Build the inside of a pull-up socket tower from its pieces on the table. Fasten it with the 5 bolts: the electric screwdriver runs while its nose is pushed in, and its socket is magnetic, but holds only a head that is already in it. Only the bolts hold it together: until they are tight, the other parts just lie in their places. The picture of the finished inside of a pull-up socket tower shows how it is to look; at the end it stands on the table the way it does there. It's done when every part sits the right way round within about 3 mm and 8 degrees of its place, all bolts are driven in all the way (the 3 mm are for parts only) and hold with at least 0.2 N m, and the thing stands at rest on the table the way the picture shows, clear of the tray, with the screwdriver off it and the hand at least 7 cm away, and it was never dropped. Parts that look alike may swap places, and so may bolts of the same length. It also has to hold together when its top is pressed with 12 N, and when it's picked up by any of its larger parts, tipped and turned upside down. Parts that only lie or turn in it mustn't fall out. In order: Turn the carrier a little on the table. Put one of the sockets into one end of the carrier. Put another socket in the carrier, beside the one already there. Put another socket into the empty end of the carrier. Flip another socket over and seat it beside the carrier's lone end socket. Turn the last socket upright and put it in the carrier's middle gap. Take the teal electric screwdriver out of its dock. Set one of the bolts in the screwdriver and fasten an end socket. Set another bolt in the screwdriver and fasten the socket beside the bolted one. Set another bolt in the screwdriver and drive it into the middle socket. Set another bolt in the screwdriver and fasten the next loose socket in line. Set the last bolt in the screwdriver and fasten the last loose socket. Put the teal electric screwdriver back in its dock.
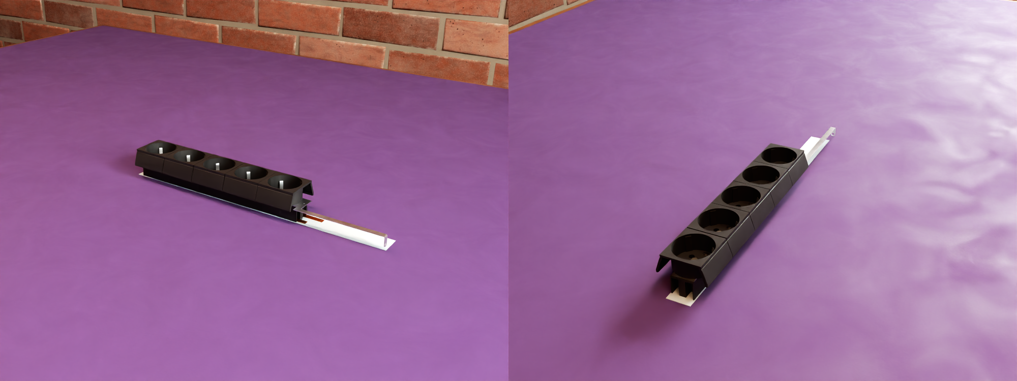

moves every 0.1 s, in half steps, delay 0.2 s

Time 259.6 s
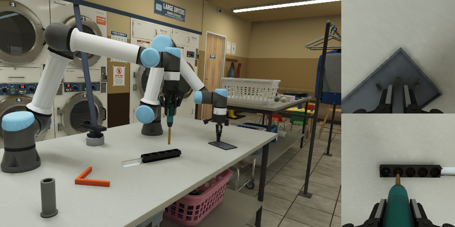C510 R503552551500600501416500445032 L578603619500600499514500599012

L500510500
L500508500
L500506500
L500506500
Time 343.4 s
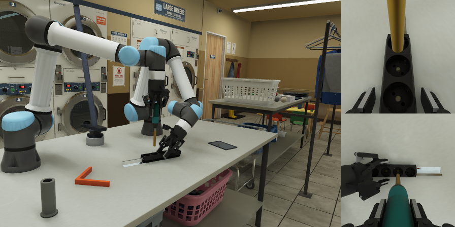C510 R485552540499600501416500445032 L494603546441570461446501584062

L528462519494508494491
L539464529486520485500
L551472539479532473494
L559484545472548462500
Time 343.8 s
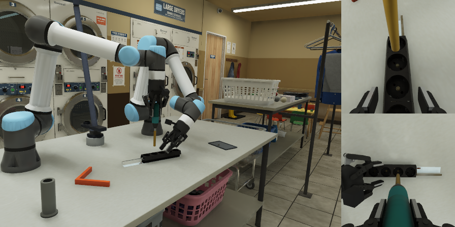C510 R485552540499600501416500445032 L498596549441571461450506586053

L563494548465560456493
L566498550465566452500
L570498553467568450493
L570498553471572451500
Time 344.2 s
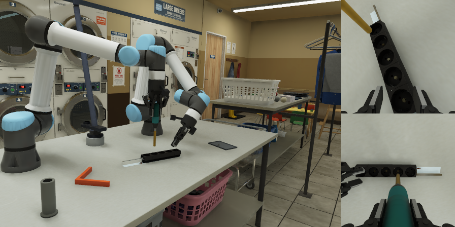C510 R485552540499600501416500445032 L511593559450578464490536593041

L570498553473574452494
L566498551476574455500
L566498551480576456493
L568498552484578457500
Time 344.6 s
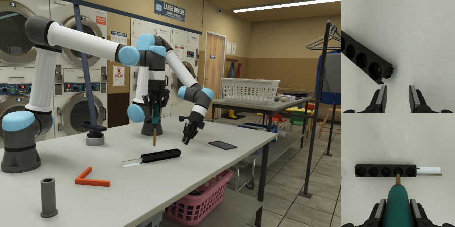C510 R485552540499600501416500445032 L526593571462587469551548572029

L568498552488578459494
L568500552489578461500
L566500551492578464493
L565498553496582465500
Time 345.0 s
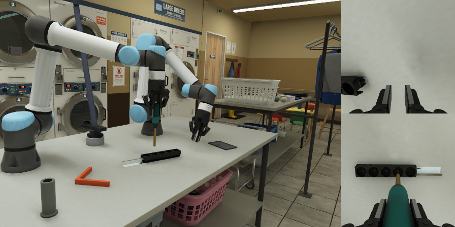C510 R485552540499600501416500445032 L540592582474594476592531523017

L565496553500582466496
L565496553502580471500
L567498554504582474493
L569500555508584475500
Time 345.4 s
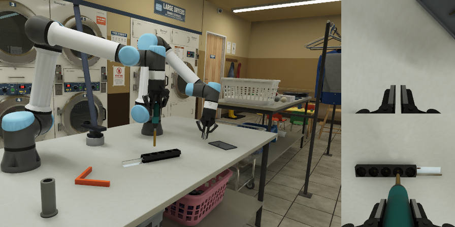C510 R485552540499600501416500445032 L555592594486598485593508465006

L566502551509580478500
L556510542509568484500
L543522532510554488500
L527534521507534492500
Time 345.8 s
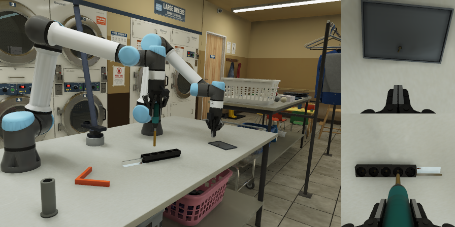C510 R485552540499600501416500445032 L569592606497600495557498418000

L515540511504518495500
L505534504
L499524502501502498500
L500510500
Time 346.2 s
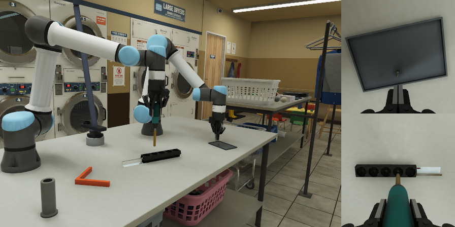C510 R485552540499600501416500445032 L574599610500600499537499407000

hold
hold
hold
hold
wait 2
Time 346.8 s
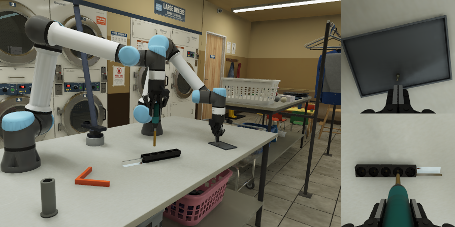C510 R485552540499600501416500445032 L574601610501600499537499407000

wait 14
L500506500
L500514500
L499516502
L501512502
L508508502
L513506504
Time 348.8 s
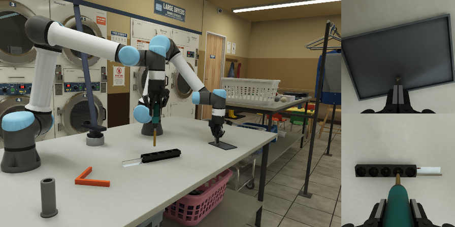C510 R485552540499600501416500445032 L574603610501600500537499407000

L515502507
L517500507
L515498505
L511498504500500500514
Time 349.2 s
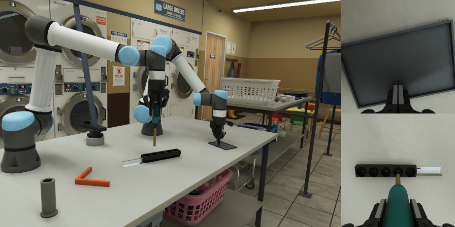C510 R485552540499600501416500445032 L576604611501600500537499407000

L504496501500500500505
L500492500500500500512
L498490499
L498490499
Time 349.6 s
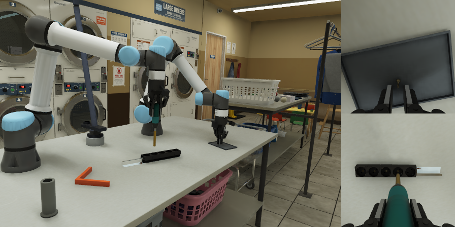C510 R485552540499600501416500445032 L579604612501600499537499407010

L498494499
hold
hold
hold
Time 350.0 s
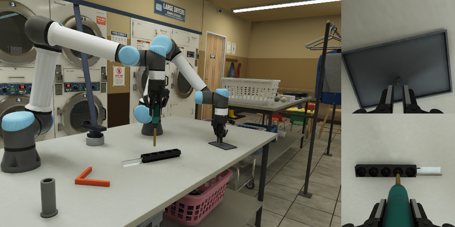C510 R485552540499600501416500445032 L578602611501600499537499407012

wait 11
L500502500
L500506500
L500510500
L500512500
L500510500
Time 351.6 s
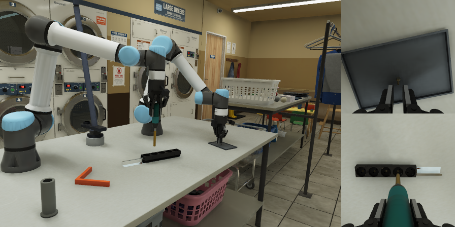C510 R485552540499600501416500445032 L578603611501600499537499407012

L500510500
L500508500
L500506500
L500506500
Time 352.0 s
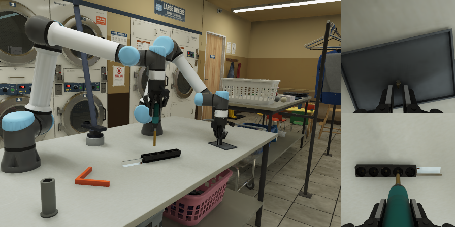C510 R485552540499600501416500445032 L578605611501600499537499407012

L500508500
L500500500
hold
hold
hold
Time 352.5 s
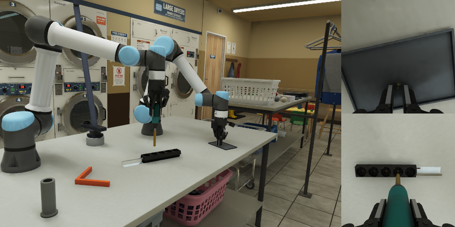C510 R485552540499600501416500445032 L578605611501600499537499407012

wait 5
L500502500
L500502500500500500488
hold
hold
hold
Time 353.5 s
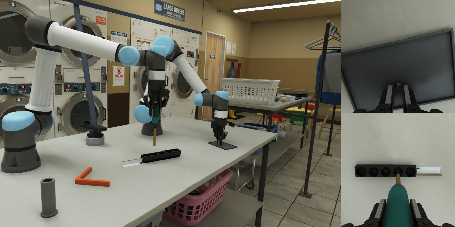C510 R485552540499600501416500445032 L578605612501600500537499407005

hold
L500504500
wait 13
L500500500
L498492499
L498478499
L498462499499496502500
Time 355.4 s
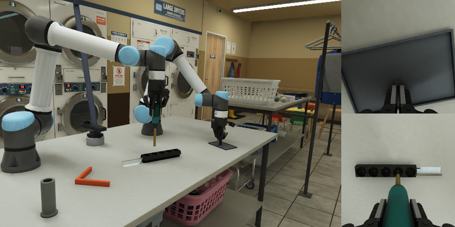C510 R485552540499600501416500445032 L578605611501600499537499407002

L493454496499490504500
L485456489498476508500
L474466484496460511500
L463482478495442517500
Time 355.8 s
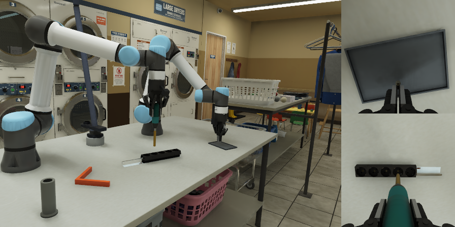C510 R485552540499600501416500445032 L577598611500600499540499409002

L454492471495430522500
L451498468496424526500
L449498468500424527500
L447500467503422530500
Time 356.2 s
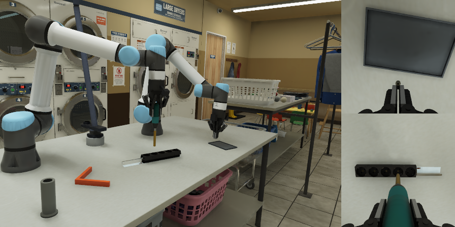C510 R485552540499600501416500445032 L570594606490599494573503432002

L447500467505422531500
L447500467509424532500
L447498467512424535500
L449498470514424536500
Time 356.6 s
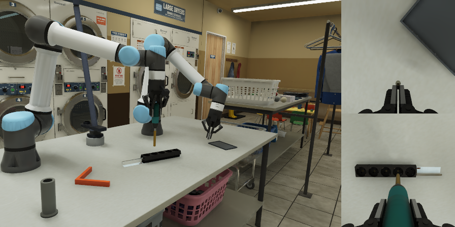C510 R485552540499600501416500445032 L559594599476596485596522483002

L449498470518426537500
L449500470519426539500
R501498502501498498500 L449500470523428541500
R504496507502492494500 L449500468526428544500
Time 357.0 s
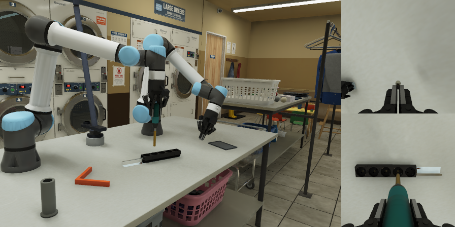C510 R485552540499600501416500445032 L547593592462590478581544540002

R510494516505482491500 L449500468528430544500
R518490529507470483500 L449500470530432545500
R524486539508458475500 L447500469534432546500
R528484544507450469500 L447498467538434547500
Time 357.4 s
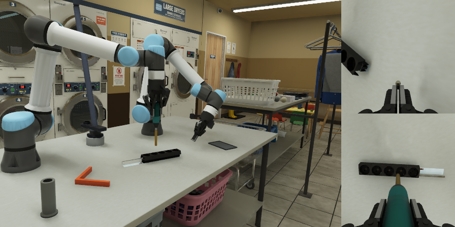C510 R486552542503600502420504440032 L536593585449581470532550581002

R532484547508446467500 L451498468538438547500
R530486551507444464500 L454500471534444546500
R529490549504450466500 L461500476530454538500
R526498539502460471500 L474500484523466528500
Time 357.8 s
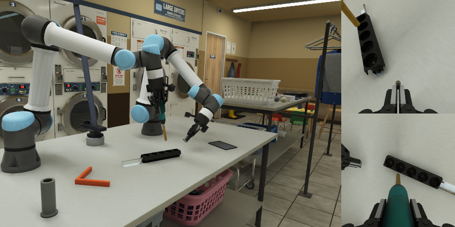C510 R492549551521597512449521417032 L525593578440571463474526593002

R520504529502472480500 L484500491514480517500
R514508517502484488500
R508508507500494494500 L498500499501498502500
hold
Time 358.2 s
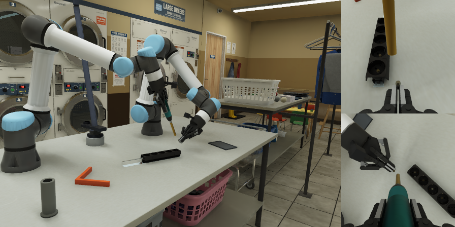C510 R498548560535591522481530406032 L519593574435564458447501585002

hold
hold
hold
hold
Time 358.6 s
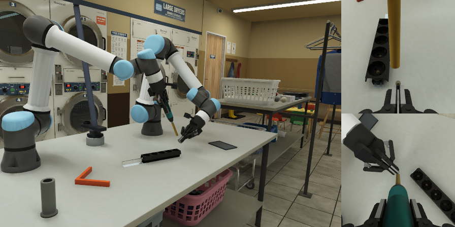C510 R499550561537590523485530406032 L518593574435563458446500584002

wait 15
R501508504
R505524510
R507530511
R506522508
R503512505
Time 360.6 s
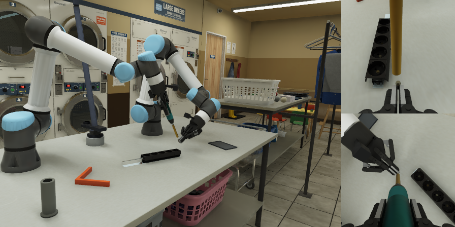C510 R500553562536590523485530406032 L518593574435563458446500584002

R499506502
R500502500
R504500499
R504498501
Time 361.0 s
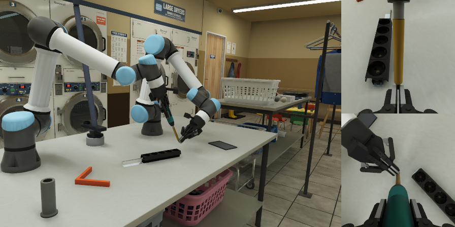C510 R500556563537590523485530406032 L518593574435563458446500584002

R499500502
hold
hold
R502500499
